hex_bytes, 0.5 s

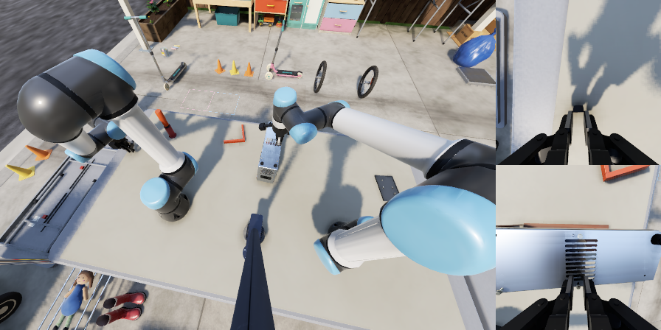R 154 650 500, 11 99 11, 20 -13 97, 14. L -702 809 557, 0 100 1, 100 0 -1, 15. Camera 846, 0 87 49, 100 0 0

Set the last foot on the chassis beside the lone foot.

800800800800800800D607D680A81D801A9A7EBFFF
